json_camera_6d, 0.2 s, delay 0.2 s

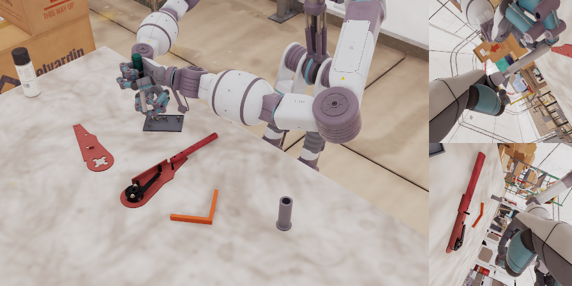R -233 -99 1657, -37 76 -54, 92 22 -32, 0, tips 25 50 133, 28 67 135, 9 55 79. L -307 -200 1529, -96 19 -21, 29 67 -69, 0, tips 47 -77 128, 30 -52 80, 7 -50 80. Base. Camera 1970, -3 -75 -66
{"right": {"position": [-0.233, -0.099, 1.657], "rotation": [0.120, 0.613, 0.781, 0.923, 0.222, -0.316], "gripper": 0.000, "thumb": [0.025, 0.050, 0.133], "index": [0.028, 0.067, 0.135], "middle": [0.009, 0.055, 0.079]}, "left": {"position": [-0.307, -0.200, 1.529], "rotation": [-0.008, 0.717, 0.697, 0.287, 0.669, -0.685], "gripper": 0.000, "thumb": [0.047, -0.077, 0.128], "index": [0.030, -0.052, 0.080], "middle": [0.007, -0.050, 0.080]}, "base": [0.000, 0.000, 0.000]}

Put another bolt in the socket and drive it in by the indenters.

{"right": {"position": [-0.233, -0.100, 1.656], "rotation": [0.118, 0.612, 0.782, 0.923, 0.224, -0.314], "gripper": 0.000, "thumb": [0.029, 0.067, 0.123], "index": [0.032, 0.050, 0.123], "middle": [0.009, 0.056, 0.079]}, "left": {"position": [-0.306, -0.197, 1.532], "rotation": [-0.011, 0.718, 0.696, 0.287, 0.669, -0.686], "gripper": 0.000, "thumb": [0.046, -0.080, 0.126], "index": [0.032, -0.059, 0.074], "middle": [0.008, -0.051, 0.080]}, "base": [0.000, 0.000, 0.000]}
